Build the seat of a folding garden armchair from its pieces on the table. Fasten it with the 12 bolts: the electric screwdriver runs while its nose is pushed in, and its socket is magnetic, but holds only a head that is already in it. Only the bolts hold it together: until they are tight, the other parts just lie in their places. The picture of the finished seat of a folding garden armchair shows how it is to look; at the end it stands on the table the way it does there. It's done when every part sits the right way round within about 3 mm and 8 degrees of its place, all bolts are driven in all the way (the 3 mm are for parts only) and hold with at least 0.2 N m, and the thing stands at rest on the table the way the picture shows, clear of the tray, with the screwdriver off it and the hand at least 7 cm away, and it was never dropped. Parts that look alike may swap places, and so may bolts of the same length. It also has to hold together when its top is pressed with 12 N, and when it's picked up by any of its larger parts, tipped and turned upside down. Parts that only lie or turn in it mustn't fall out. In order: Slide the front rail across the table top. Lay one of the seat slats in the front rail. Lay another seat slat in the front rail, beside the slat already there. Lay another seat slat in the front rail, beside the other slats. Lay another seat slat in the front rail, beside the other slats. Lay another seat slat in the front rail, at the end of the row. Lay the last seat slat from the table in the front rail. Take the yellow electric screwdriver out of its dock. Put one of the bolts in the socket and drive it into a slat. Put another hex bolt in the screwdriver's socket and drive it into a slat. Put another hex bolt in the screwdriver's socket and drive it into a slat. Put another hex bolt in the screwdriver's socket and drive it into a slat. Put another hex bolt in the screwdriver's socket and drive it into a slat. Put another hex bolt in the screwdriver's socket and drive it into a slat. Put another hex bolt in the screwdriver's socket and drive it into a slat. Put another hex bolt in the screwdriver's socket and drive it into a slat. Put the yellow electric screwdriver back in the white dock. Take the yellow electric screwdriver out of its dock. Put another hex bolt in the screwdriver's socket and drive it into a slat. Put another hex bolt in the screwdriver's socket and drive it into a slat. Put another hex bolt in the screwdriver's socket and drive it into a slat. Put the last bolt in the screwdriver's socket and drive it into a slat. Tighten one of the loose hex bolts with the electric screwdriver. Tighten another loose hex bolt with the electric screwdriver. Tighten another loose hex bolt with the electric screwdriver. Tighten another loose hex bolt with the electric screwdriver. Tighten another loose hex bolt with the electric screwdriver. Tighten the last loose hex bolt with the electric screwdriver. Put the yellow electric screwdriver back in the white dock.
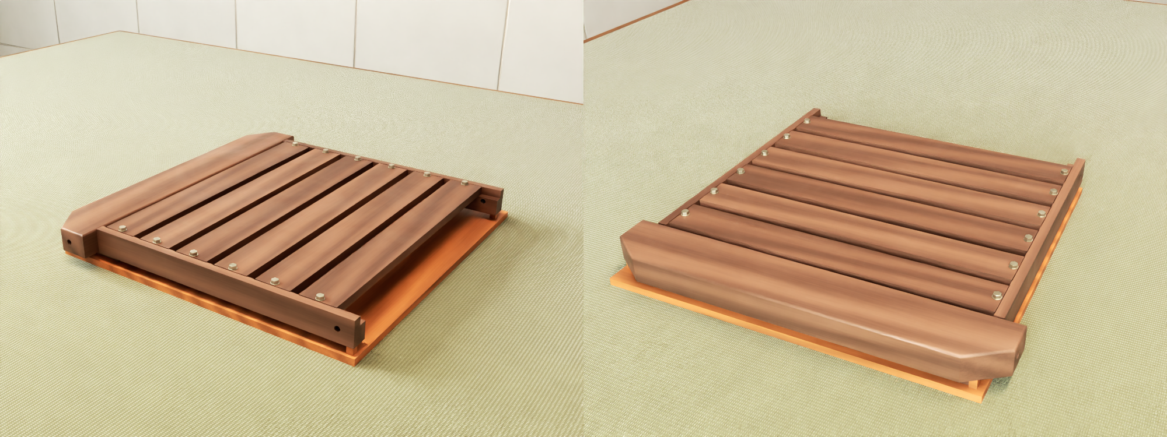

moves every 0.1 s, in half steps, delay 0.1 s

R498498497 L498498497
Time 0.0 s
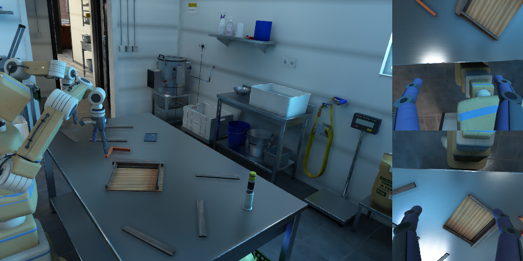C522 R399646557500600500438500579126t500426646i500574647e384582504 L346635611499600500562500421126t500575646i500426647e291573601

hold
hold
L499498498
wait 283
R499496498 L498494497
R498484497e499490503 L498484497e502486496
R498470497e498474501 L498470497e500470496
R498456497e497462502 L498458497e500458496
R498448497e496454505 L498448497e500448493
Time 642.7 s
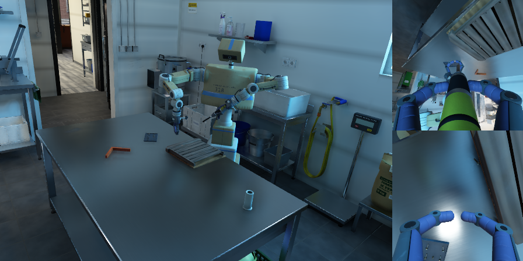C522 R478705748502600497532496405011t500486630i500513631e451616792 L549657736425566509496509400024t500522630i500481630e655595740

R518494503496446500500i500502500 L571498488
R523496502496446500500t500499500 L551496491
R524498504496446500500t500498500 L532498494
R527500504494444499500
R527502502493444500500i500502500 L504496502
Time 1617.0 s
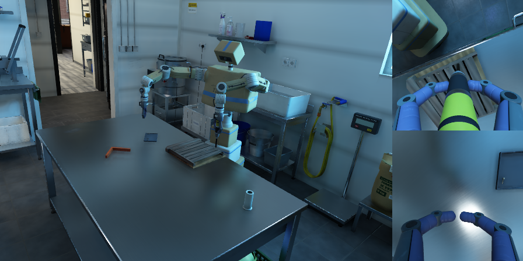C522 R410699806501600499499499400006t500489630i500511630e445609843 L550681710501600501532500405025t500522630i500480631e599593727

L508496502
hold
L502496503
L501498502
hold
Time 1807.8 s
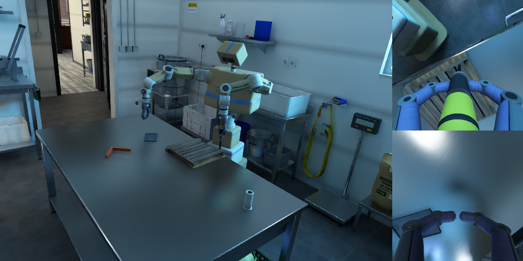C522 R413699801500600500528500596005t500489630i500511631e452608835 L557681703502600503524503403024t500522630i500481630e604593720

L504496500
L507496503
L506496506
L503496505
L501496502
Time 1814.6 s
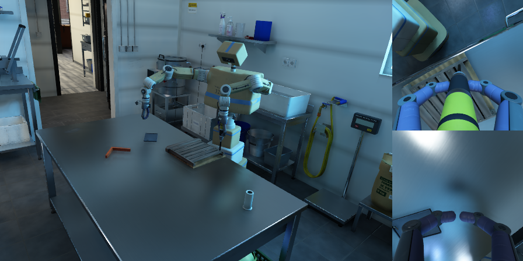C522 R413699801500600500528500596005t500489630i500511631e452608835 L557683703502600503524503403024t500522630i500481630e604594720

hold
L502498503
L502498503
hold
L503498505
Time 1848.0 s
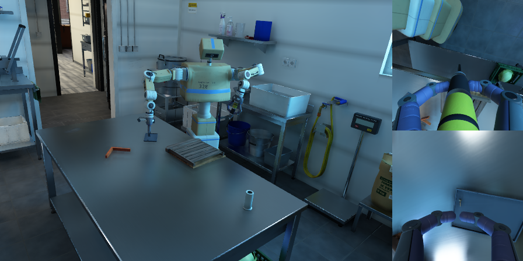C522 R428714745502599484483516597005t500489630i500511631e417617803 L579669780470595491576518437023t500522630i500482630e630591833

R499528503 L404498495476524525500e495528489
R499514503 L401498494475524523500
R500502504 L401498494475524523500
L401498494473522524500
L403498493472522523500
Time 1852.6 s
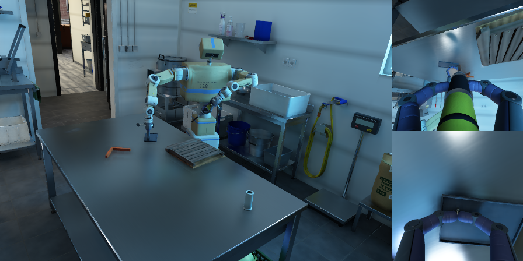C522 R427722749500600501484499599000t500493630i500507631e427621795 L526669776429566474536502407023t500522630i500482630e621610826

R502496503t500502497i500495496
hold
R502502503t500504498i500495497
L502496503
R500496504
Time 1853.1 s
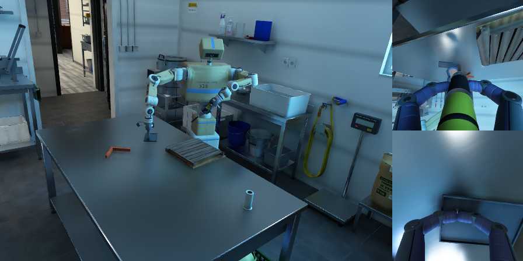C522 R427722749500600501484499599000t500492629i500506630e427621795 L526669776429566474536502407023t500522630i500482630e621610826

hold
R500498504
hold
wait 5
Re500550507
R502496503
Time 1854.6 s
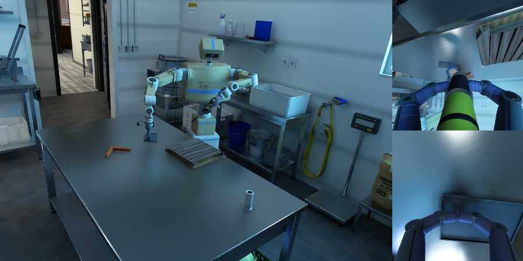C522 R427720749500600501484499599000t500493630i500506630e425625797 L526669776429566474536502407023t500522630i500482630e621610826

R500480504
hold
hold
R503496505
hold
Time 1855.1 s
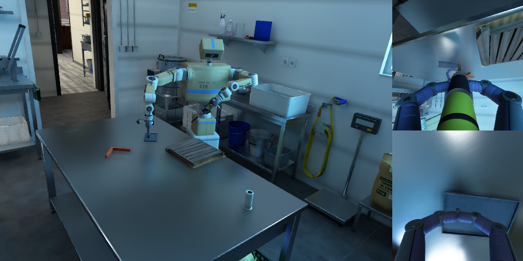C522 R427716749500600501484499599000t500493630i500506630e424624797 L526669776429566474536502407023t500522630i500482630e621610826

hold
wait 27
R508488505501512497500
R516476506503530493500 Li500529480
R524466508505544492500
R530462510508552490500e509482492
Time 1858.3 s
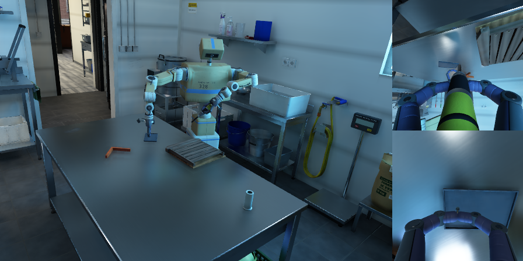C522 R429714749503600502498498600000t500493630i500506630e424623798 L526669776429566474536502407023t500522630i500482630e621610826

R533462510510554489500
R534464509510554489500e511478491
R538470511511556491500
R539474513513556491500e509482492 L500496504500500500500
R540480515515554490500
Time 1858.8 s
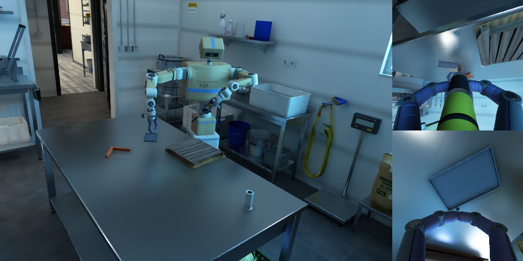C522 R438706751514599506545488589000t500493630i500506630e424618797 L526669776429566474536502407023t500522630i500482630e620609826

R544480513515554490500e511486491 L502494503
R546486513516554492500
R547492515517554494500e511494491
R548494517519554493500
R549490514519554493500
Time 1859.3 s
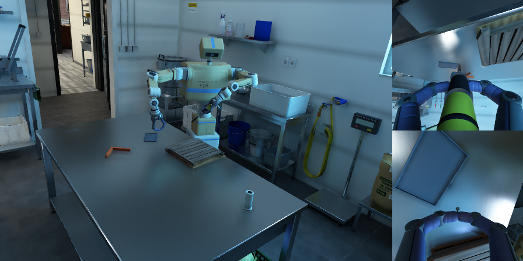C522 R448703753524597510577475559000t500493630i500506630e425615796 L526670776429566474536502407023t500522630i500482630e620609826

R549492514522554493500
R551492513523552495500
R550492511523552495500e514502489
R550492511526552496500
R548492512526550496500
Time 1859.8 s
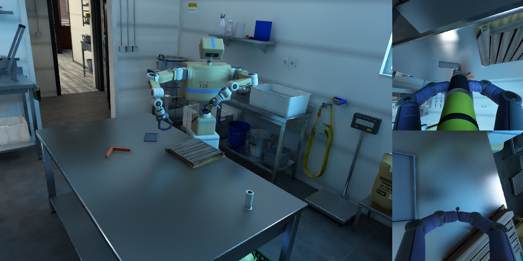C522 R463702756536592515593463505000t500493630i500506630e426617796 L526669776429566474536502407023t500522630i500482630e620609826

R547492515526550496500
R547490515527550497500
R547490515529550498500
R549494514531550497500
R550496515531548497500
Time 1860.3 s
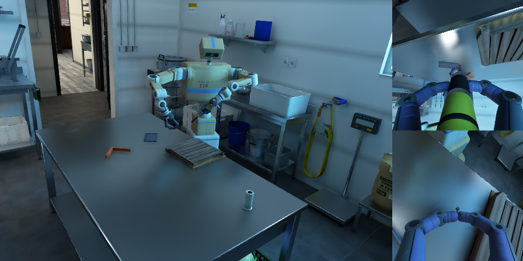C522 R475700758546587519583466455000t500493630i500506630e428620795 L526669776429566474536502407023t500522630i500482630e620609826

R549494514531546500500
R548492512533546500500
R551492513535546499500 L497498502494506499500
R549492514533544500500 L491502501487512494500
R542492511531540500500 L485506498479518490500
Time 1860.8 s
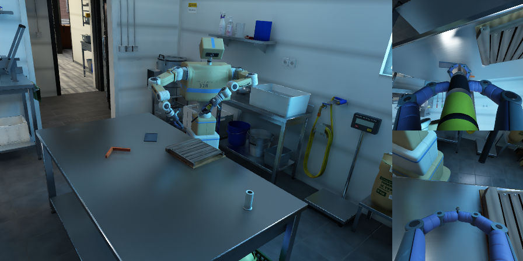C522 R487699761554581522559483421000t500493630i500506630e430625793 L525669776429565474535501406023t500522630i500482630e620609826

R533494510524530501500e508508495 L482510497476522489500
R521496508516518499500 L476514496480520491500
L478516495487512494500
R502494503500502500500 L483506496492506495500
L494502502
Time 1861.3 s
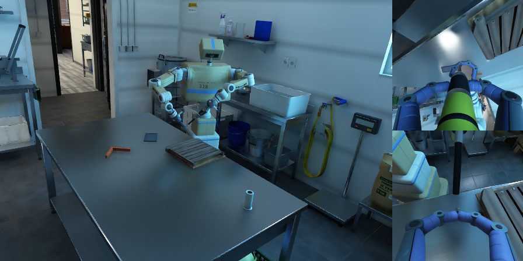C522 R494699762559577524539499408000t500493630i500506630e431627793 L519674774430567475518482403023t500522630i500481630e613610824

R502496506500500500500
R502496503
hold
hold
hold
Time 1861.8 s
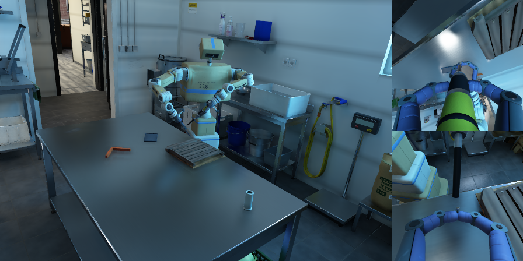C522 R494699762559577524539499408000t500493630i500506630e431627793 L519674774431567474518482403023t500522630i500481630e611610824

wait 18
L499498503498502501500
L496502500497502499500
L494506499497502499500
L496506498497502499500
L496506498496502500500
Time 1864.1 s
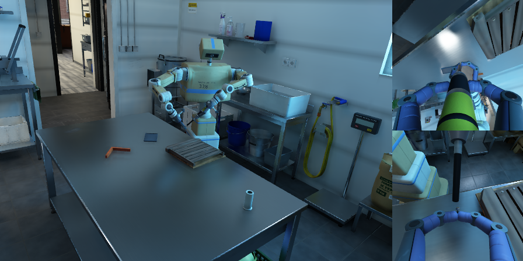C522 R494699762559577524539499408000t500493630i500506630e431627793 L518676773430567474516480403023t500522630i500481630e610611824

L496504498494502499500
L497502499
hold
hold
L502496503
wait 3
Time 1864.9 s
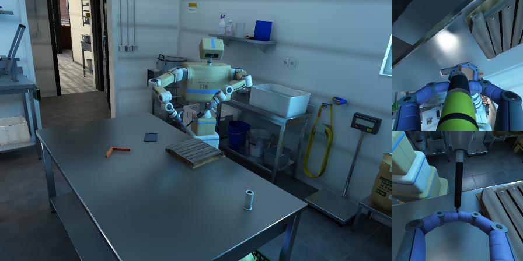C522 R494699762559577524539499408000t500493630i500506630e431627793 L517677772430567474515478404023t500522630i500481630e609613824

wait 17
L501498502
L500500500
hold
L499496503
hold
hold
L500496504
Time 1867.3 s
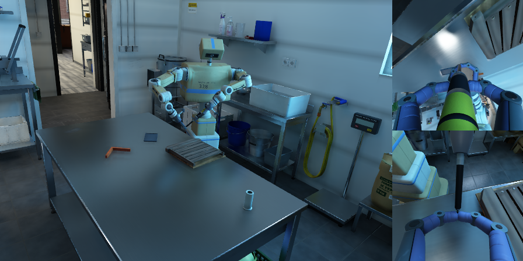C522 R494699762559577524539499408000t500493630i500506630e431627793 L516678772430567474515478404023t500522630i500481630e608613824

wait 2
L502496503
hold
L502498503
hold
L500496504
L502492503i500529479
L501494502
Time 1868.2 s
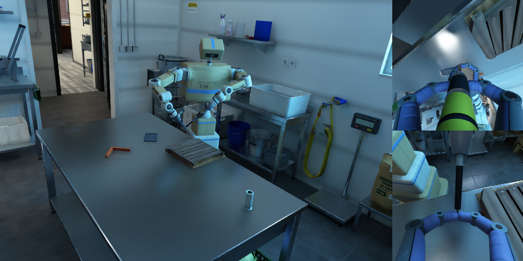C522 R494699762559577524539499408000t500493630i500506630e431627793 L516678772430567473515478404023t500522630i500481630e608613824

hold
R500496504 L502498503
hold
L503496505
hold
L500494504501498502500
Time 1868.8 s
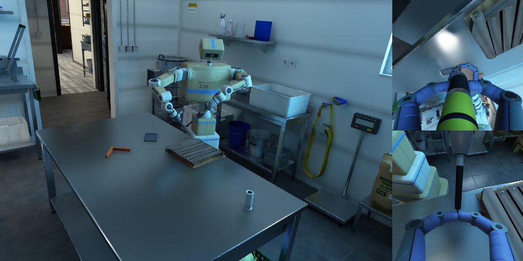C522 R494698762559577524539499408000t500493630i500506630e431627793 L516678772430567474515478404023t500522630i500481630e608613824

L500496504508494505500
hold
L501496502492508495500
L501494502483516492500
L499496503496504498500
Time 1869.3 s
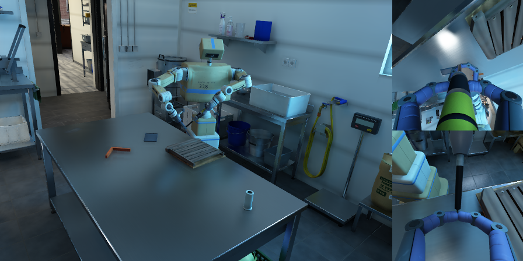C522 R494699762559577524539499408000t500493630i500506630e431627793 L516678772430567474514477404023t500522630i500481630e608614824

L500498504509490504500
L502496503507492503500
L502496503498500501500
L502496503497504499500
hold
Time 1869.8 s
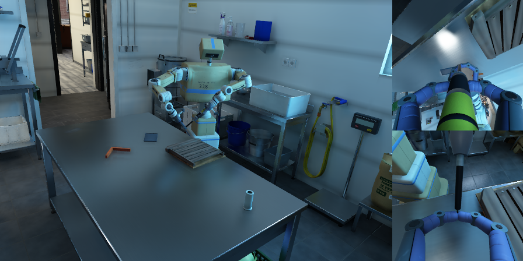C522 R494698762559577524539499408000t500493630i500506630e431627793 L516678772430566473515478404023t500522630i500481630e608614824

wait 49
R502498503t500501500i500497499
Rt500499500i500501500
Rt500497500i500503500
Rt500495500i500505500
Rt500494500i500507500
hold
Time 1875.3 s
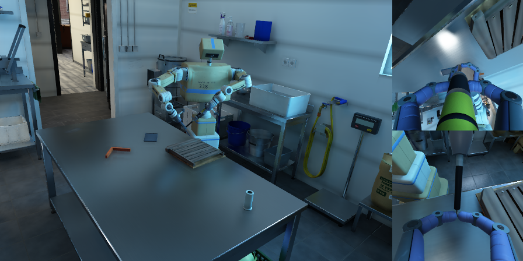C522 R494699762559577524539499408002t500490630i500508631e431627793 L516678772430567474515478404023t500522630i500481630e607613824

hold
Rt500499500
hold
Rt500499500i500501500
Rt500499500
hold
R494488502498500504500 L512488507
R482474497495500510500t500501500i500499500 L529476515499500498500
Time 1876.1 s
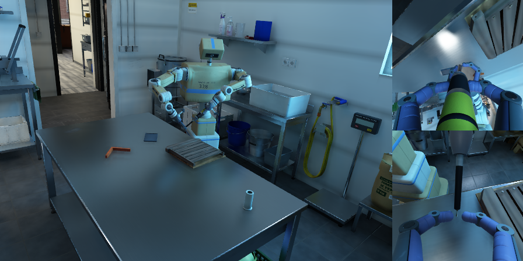C522 R494699762559577524539499408013t500485630i500514631e431627793 L516678772430567474515478404023t500522630i500481630e607613824

R476466499488500529500t500502499i500497499e495456496 L552470519500500493500e538462507
R478470502479500549500t500504498i500495497e505438490 L572472520503502486500
R483476506474500559500t500503499i500495498e526432481 L588478520508504479500
R486480504473500562500e548430472 L601482517509504473500e529446515
R489486505476500556500t500501500e559440470 L604488514508504469500
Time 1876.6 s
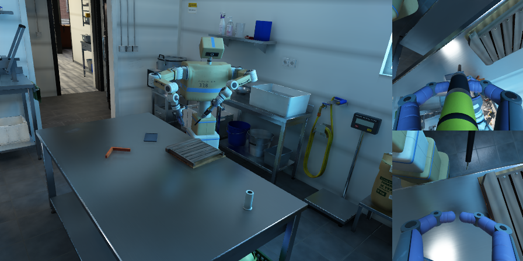C522 R488692761528595510539499408005t500489629i500510629e431616792 L533672776438575477511479403023t500522630i500481630e617603826

R490492504481500545500t500502500i500498500e559458474 L606494513510504467500
R497490502487500527500 L605486512510506467500
Rt500499501i500502502 L605496516512506466500
R501492502499500503500i500503502 L604486514509506466500
R499498503501500502500 L604488519511504465500
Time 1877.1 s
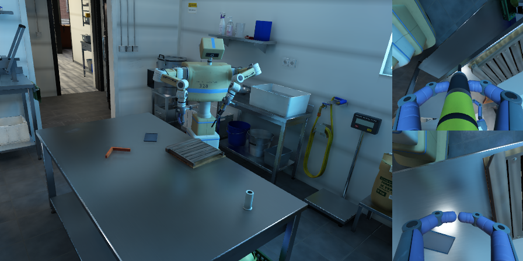C522 R485691761501600499539498408003t500490629i500509629e441606787 L560672779461591486501485401023t500522630i500481630e623591830

L607488519512504466500
L609490518512506466500
R502496503 L605492516511506469500
L603490517511504469500
L585492515510504475500
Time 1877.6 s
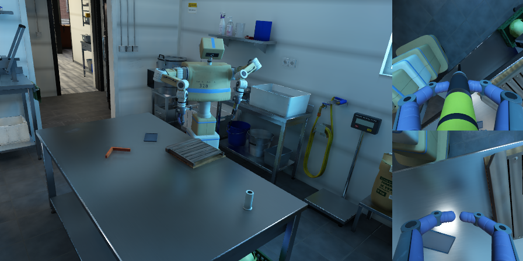C522 R485692761500600499539499408006t500488630i500511630e442606787 L588670782488599496494495400023t500522630i500481630e622582834

L561492511507504481500
L538494507504502488500
L518494505
L506496506
hold
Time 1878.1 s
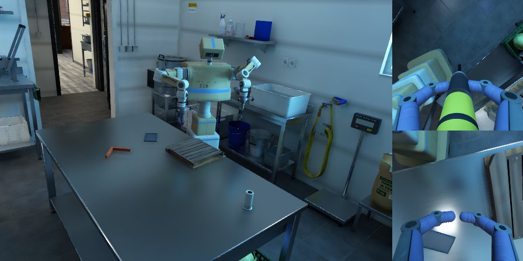C522 R485692761500600499539499408006t500488630i500511630e442606787 L600670784499600500492500400023t500522630i500481630e620579834

hold
hold
hold
hold
hold
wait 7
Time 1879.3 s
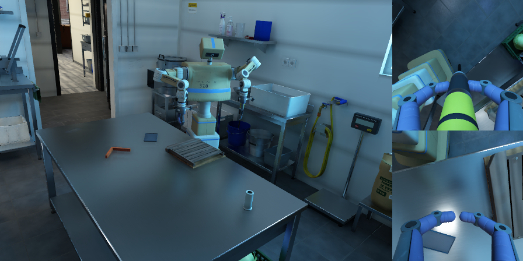C522 R485692761500600499539499408006t500488630i500511630e442606787 L600670784499600500492500400023t500522630i500481630e620579835

hold
hold
hold
hold
hold
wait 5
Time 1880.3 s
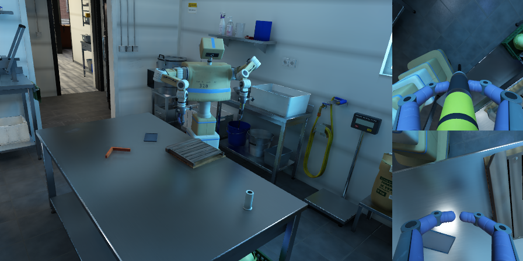C522 R485692761500600499539499408006t500488630i500511630e442606787 L600670784499600500492500400023t500522630i500481630e620579835

hold
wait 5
B500500498
B501501493
B502501486
B502502478
